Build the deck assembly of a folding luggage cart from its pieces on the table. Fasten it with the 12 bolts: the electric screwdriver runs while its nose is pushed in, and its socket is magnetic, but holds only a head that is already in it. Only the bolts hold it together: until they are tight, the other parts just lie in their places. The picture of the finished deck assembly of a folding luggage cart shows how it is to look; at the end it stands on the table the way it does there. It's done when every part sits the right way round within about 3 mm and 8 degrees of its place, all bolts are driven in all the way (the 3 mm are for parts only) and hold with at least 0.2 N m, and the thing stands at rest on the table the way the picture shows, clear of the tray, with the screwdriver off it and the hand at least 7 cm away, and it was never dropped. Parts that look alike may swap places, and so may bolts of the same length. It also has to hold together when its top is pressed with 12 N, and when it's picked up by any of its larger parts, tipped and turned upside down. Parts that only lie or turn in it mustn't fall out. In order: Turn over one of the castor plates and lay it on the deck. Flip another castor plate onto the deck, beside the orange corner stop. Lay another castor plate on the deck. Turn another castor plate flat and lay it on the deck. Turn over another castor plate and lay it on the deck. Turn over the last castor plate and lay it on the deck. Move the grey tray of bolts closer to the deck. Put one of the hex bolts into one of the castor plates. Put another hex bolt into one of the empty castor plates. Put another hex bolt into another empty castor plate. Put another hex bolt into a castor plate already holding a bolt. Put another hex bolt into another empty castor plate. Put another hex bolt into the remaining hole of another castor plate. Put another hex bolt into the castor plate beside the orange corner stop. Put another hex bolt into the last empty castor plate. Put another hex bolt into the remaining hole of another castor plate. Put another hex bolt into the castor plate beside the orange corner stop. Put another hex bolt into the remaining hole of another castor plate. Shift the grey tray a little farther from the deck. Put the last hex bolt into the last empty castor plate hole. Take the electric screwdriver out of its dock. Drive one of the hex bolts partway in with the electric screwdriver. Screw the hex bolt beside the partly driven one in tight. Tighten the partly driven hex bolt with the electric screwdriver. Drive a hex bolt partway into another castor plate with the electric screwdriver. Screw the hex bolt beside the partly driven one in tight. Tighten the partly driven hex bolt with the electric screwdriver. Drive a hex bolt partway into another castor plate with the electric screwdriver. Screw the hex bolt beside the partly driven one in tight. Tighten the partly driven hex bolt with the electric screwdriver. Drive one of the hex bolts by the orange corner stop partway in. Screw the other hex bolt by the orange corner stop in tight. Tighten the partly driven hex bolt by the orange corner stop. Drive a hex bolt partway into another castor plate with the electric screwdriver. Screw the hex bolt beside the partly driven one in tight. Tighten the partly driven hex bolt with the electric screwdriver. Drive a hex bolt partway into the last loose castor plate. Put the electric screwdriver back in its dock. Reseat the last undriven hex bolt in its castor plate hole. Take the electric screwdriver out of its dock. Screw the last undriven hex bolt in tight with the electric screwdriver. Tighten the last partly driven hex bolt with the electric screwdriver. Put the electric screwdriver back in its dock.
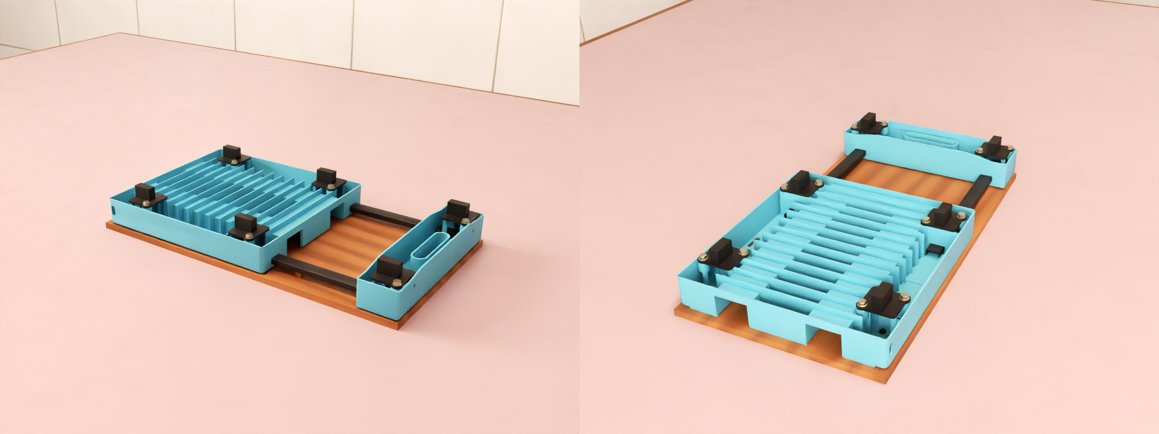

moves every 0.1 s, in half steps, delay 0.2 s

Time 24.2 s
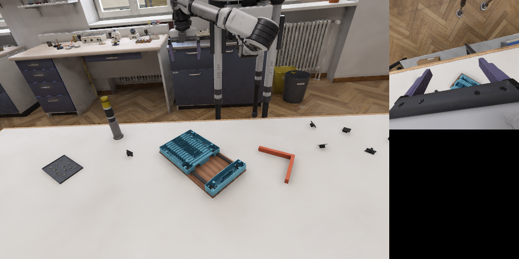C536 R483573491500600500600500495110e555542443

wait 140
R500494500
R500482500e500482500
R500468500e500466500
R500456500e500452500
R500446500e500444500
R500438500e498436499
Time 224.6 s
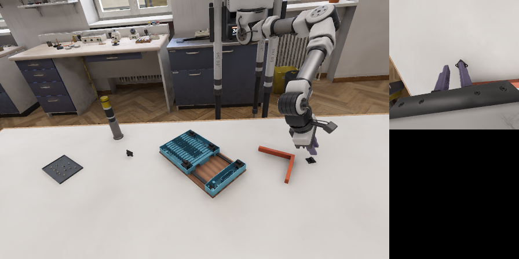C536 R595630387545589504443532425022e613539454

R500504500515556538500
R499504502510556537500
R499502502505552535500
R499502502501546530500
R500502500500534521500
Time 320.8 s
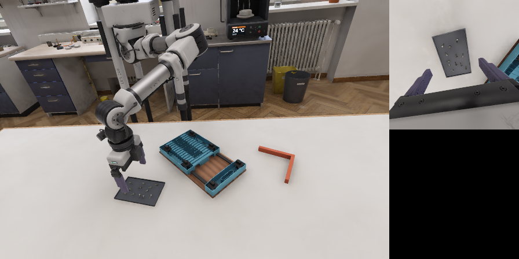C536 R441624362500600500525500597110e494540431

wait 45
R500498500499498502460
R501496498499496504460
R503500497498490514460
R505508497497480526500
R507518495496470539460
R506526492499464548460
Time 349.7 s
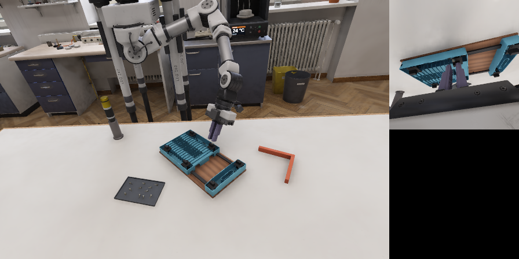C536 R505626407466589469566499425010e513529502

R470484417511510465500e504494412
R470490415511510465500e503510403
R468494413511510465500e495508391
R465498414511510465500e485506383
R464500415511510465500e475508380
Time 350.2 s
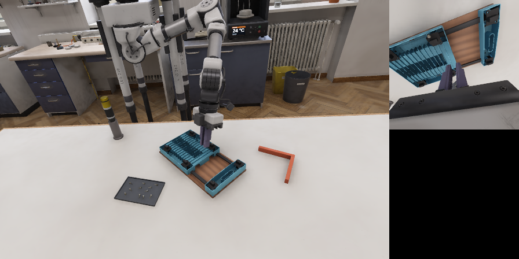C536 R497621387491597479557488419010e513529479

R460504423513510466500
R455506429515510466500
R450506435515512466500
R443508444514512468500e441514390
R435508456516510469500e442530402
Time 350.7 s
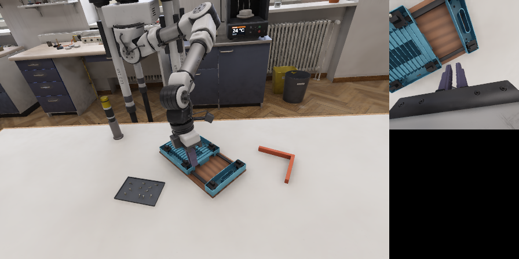C536 R486622366520598491544483412010e501529446

R426512470516508469500
R419516482516510469500
R414516493517510470500
R412518505519508471500
R410518514517506473500
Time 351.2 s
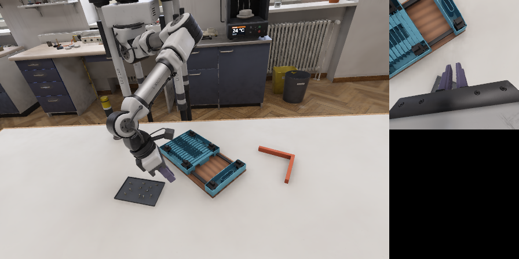C536 R467625357547588501531485406010e483534422

R408518520516506474500
R404520524516508474500
R411520522516506477500
R420522514515504479500e406532460
R440520507511504483500
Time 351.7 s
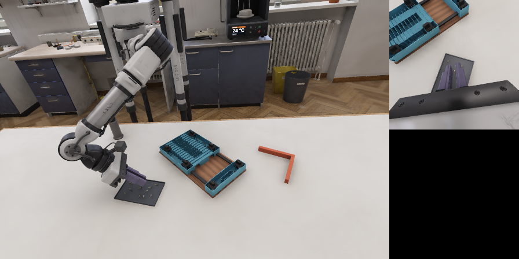C536 R443630362567574510522494403010e459541407

R460516501509504489500
R481508497505502494500
R491504498
hold
hold
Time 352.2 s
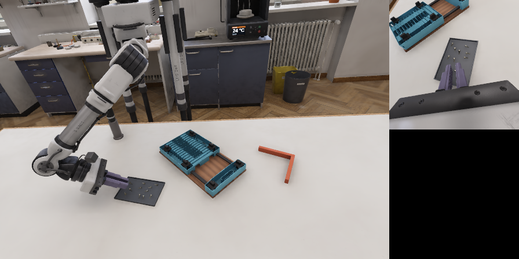C536 R431634363575564514519500402010e446547402

hold
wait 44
R501492498
R500484500500500500504
R496476505500508500500
R493474512499520502500
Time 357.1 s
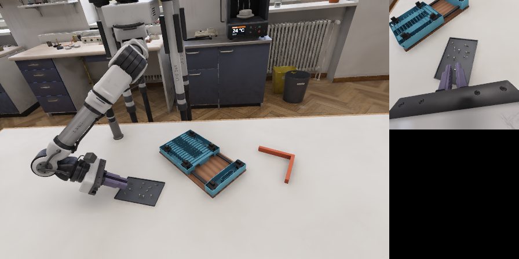C536 R431633362575565514519500402010e446546402

R485484521497538503500
R477498530497554500500
R473510535497562495500
R475516536498560490500e499490502
R476518532497552487500e500514497
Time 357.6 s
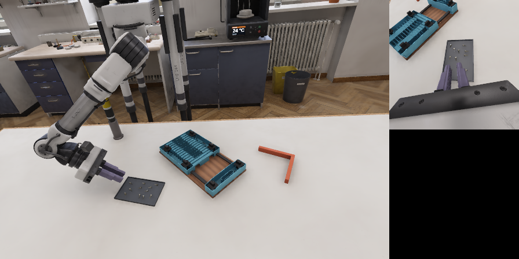C536 R427629368575565489487498401014e448536405

R481516529497544485500
R485514521497532487500
R490508512498520490500
hold
R499502502
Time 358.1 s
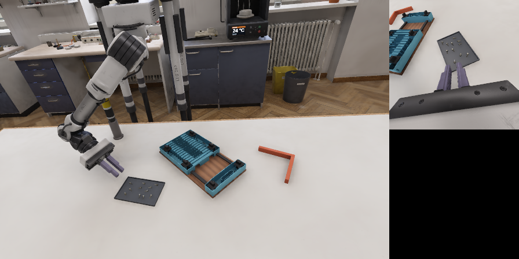C536 R422633375571556457449499414014e445538404

R500500500500500500500
hold
hold
hold
hold
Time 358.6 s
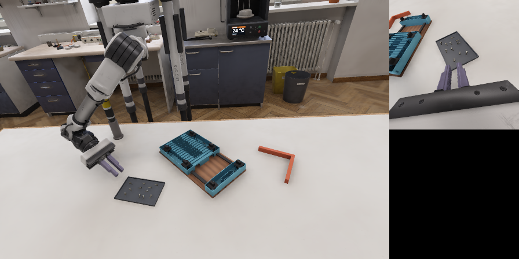C536 R422633375571555456447500415014e445538404

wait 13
R503502497
R511502493
R522506487500498500500
R531508482e533512504
R535514480500496503500e546528507
R535518480
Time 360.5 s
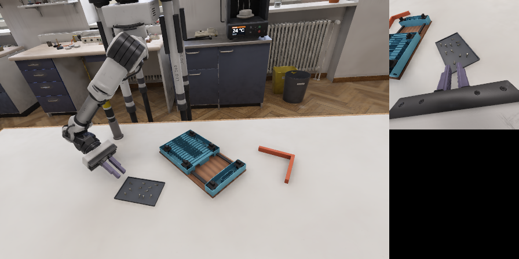C536 R426634373571555456448500415014e448539404

R524520486500498500500
R512516492
R504514498
R500510500
hold
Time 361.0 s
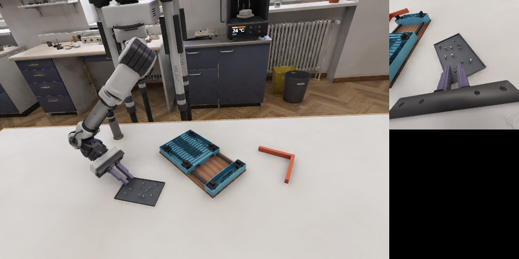C536 R431639370572555458449500414014e453544405

R498504499
R500502500500500500486
hold
R500500500
hold
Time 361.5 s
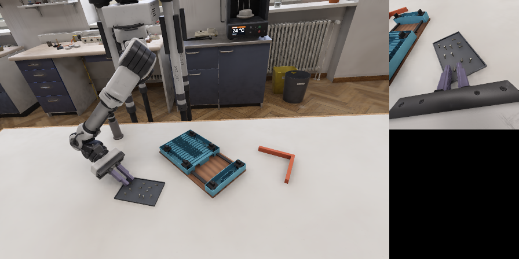C536 R431640370572555458449500414014e453544404

hold
hold
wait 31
R500496500
R500486500
R503472500
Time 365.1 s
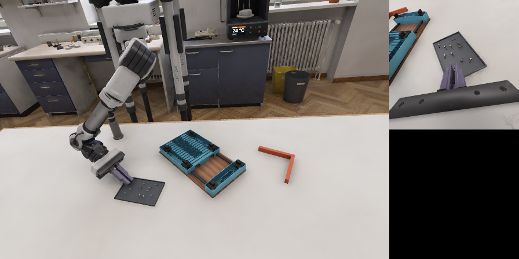C536 R431640370572555458449500414006e453544405

R508456499499500502500
R523446498498496509500e545458524
R541442495498490522500e592468543
R556448492495484535500e623484561
R566458490492478540500e633502578
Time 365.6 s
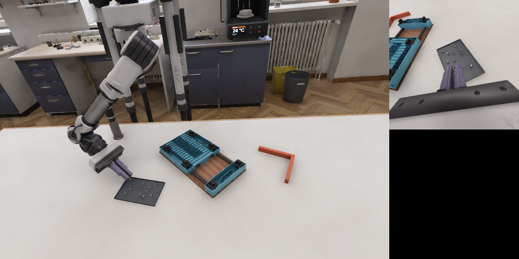C536 R434630369570558458451496413006e464536410

R569470490492476543500
R571478489494474545500
R573482488495472543500
R574490489498470543500
R576494490501470543500
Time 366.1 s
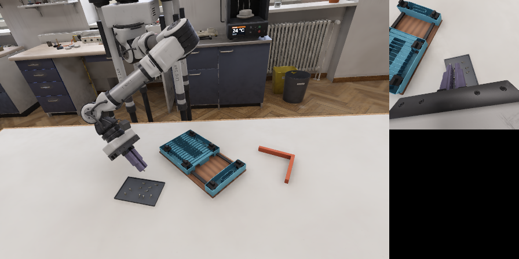C536 R452620367551579468476477406006e493536432

R576496490502470541500
R577498492503468539500
R579502490505468538500
R579504490506468536500
R577506489509468533500
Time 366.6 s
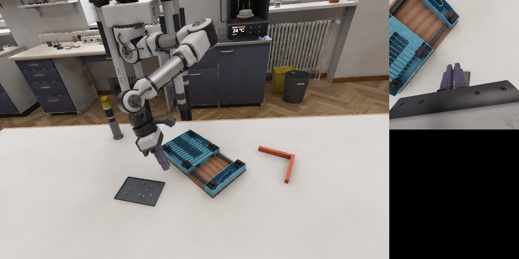C536 R472619364525595480513476404006e507542450

R577508489511466533500
R579510490513466532500
R573512491512468529500
R563512493512472526500
R551512496510480519500
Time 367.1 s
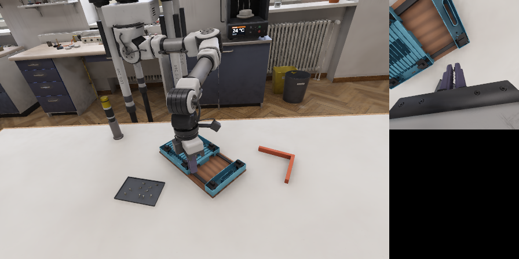C536 R493621361499600493547495412006e510551453

R535510495508486512500
R521504497505492507500
R508502499
R503500500500498500500
R500500500
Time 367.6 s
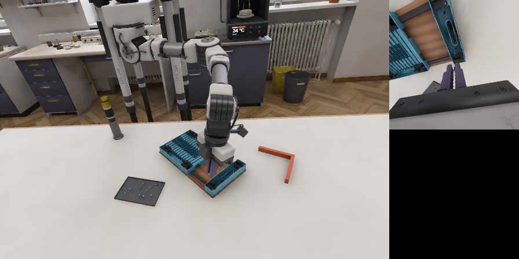C536 R503623360486599500559508419006e509555450

hold
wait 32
R500502500
R503506503
R506512505
R509522508
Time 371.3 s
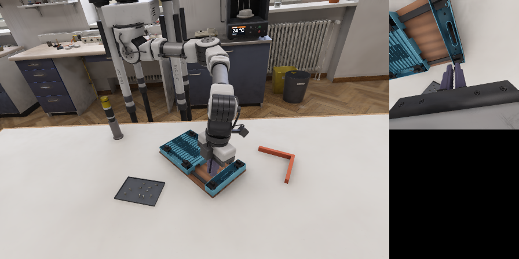C536 R503623360486599500559508420006e509556450

R511532509
R508534506
R506528502
R503520500
R500512500
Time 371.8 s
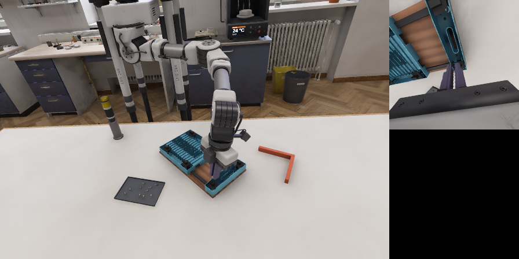C536 R505630362486599500559508420006e509559451

R499506502
R500504500
hold
R500502500
hold
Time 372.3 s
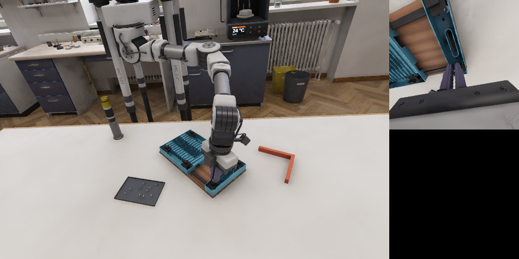C536 R505633362486599500559508420006e509560451

hold
hold
hold
hold
hold
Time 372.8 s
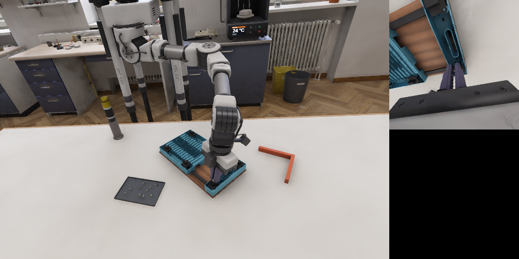C536 R505633362486599500559508420006e509560451

hold
hold
hold
R501502498
R500502497
R500502497500500500514
R498500499500500500504
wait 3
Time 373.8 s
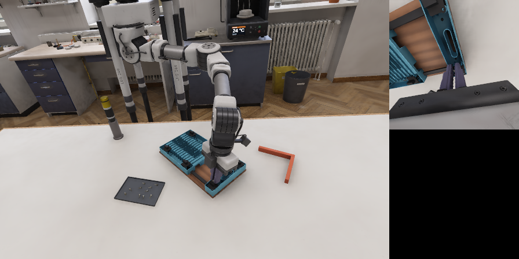C536 R505633361486599500559508420006e509560451

hold
hold
hold
hold
hold
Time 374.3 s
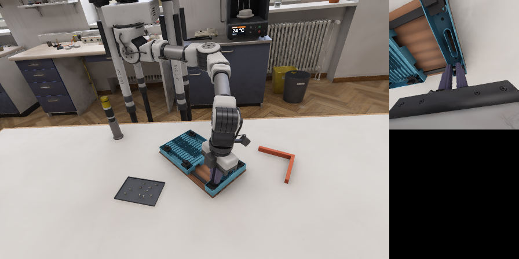C536 R505633361486599500559508420010e509560451

hold
hold
hold
hold
hold
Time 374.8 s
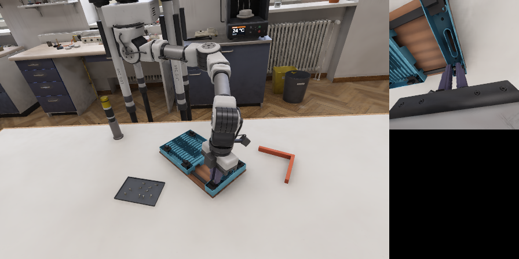C536 R505633361486599500559508420010e509560451

hold
hold
hold
hold
hold
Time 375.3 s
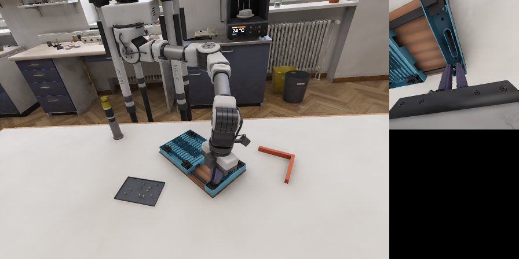C536 R505633361486599500559508420010e509560451

hold
hold
hold
hold
hold
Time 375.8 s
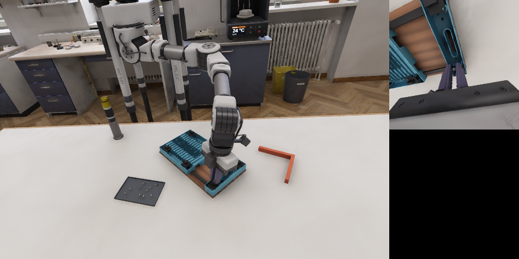C536 R505633361486599500559508420010e509560451

hold
hold
hold
hold
hold
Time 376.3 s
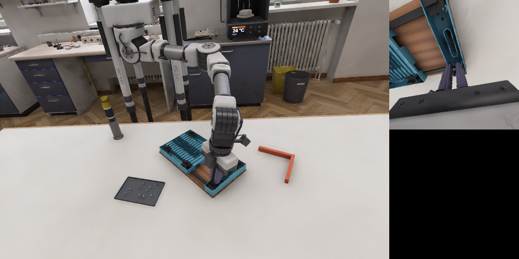C536 R505633361486599500559508420010e509560451

hold
hold
hold
hold
hold
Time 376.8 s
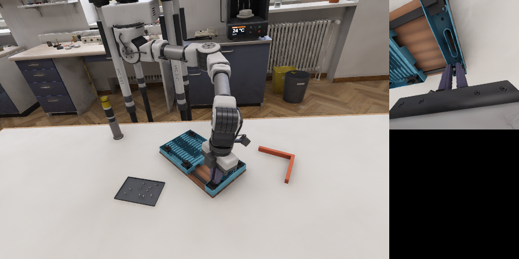C536 R505633361486599500559508420010e509560451

hold
hold
hold
hold
hold
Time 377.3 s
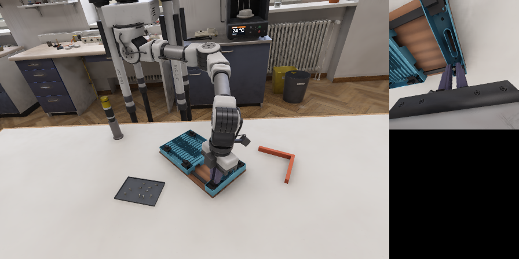C536 R505633361486599500559508420010e509560451

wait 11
R500496500
R500486500
R497476500499504502504
R487468500496512502500
R476466501490524499500
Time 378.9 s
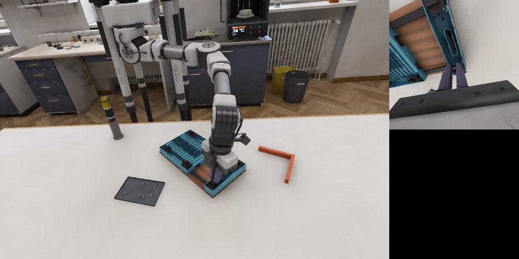C536 R505630361485599499558508419010e509559451

R467476501483544499500
R463490500477558499500
R462498499474564497500
R460500501473564495500
R457502501474564494500
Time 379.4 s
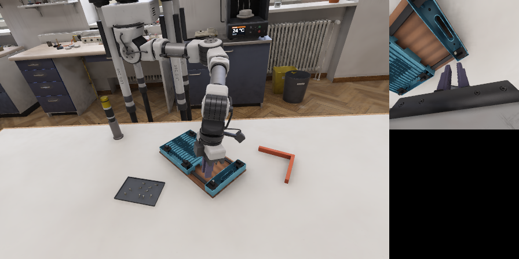C536 R496625361485598489521493403014e512558458

R457504501474562491500e508524528
R456504500473562488500
R455504501473562488500
R455506501473562485500
R455508501472562484500
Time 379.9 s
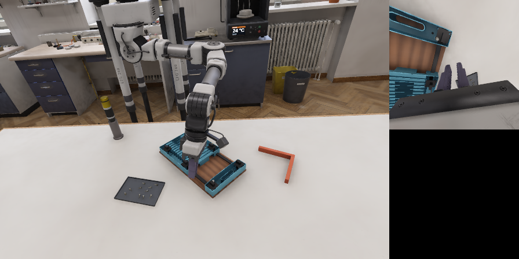C536 R485626362483595475463470412014e514563465

R455508501473560483500
R453508500473560480500
R452510501471558478500
R452512501472558477500
R452512501472558474500
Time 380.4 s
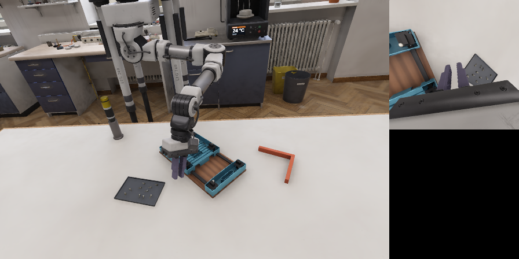C536 R473628362482590461418464455014e515567469

R453512500471556473500
R453512500471556473500
R453514500472552471500
R456514500475546471500
R462512502479540475500
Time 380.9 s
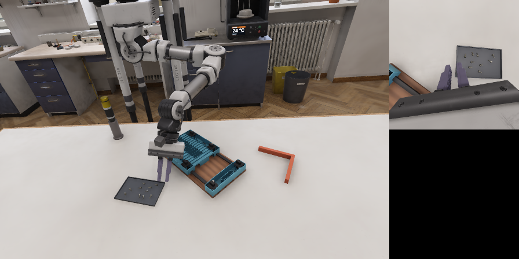C536 R460632362480583448402483510014e515568471

R475510502486528483500
R484506500491516489500
hold
R497500500498502499500
hold
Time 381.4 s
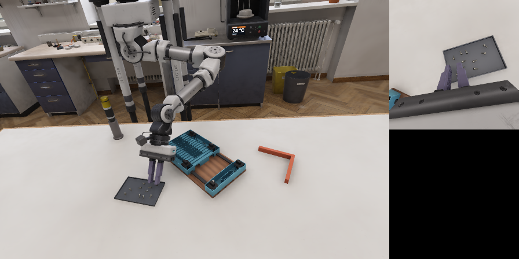C536 R454634362480579442406500533014e515569470

hold
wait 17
R498502493500502500500
R496504486500504500500
R492508475500506500500
R492512470500508500500
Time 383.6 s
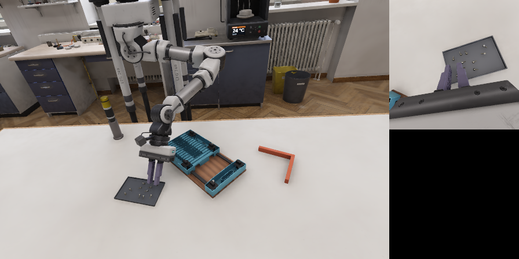C536 R453634361479579443406500535014e514569469

R489516470500508500500
R492520475500506500500
R494518485500504500500
R498516496
R500510500
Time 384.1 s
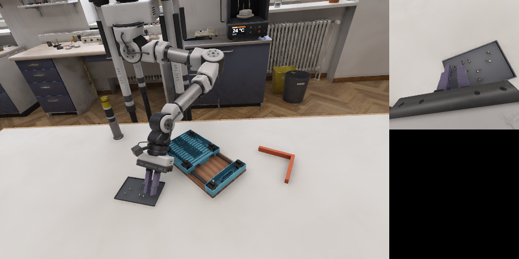C536 R451639354475579444408500540014e512570462

R500506500
hold
R500502500
R500502500500500500486
hold
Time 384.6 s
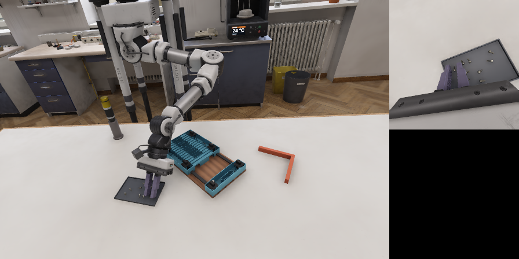C536 R451640354475579444408500540014e512571462

hold
hold
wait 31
R500498500
R500490500
R502478501
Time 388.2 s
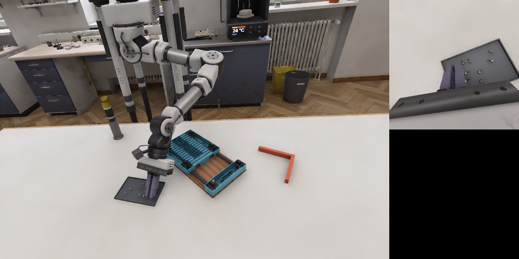C536 R451640354475579444408500540006e512572462

R506462505501500498500
R512450510508502494500
R525444521522508480500
R537448534537514466500
R545462540545518459500
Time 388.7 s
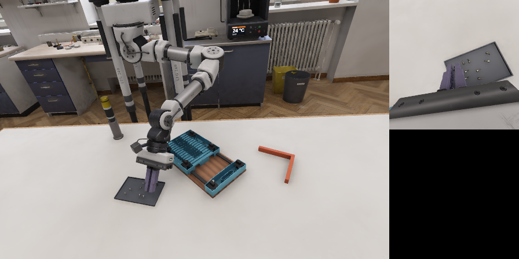C536 R453632356478582448409502541006e513560461

R549476544549520457500
R551488545553520458500
R552494546555520460500
R554500548555520462500
R555506549555520465500
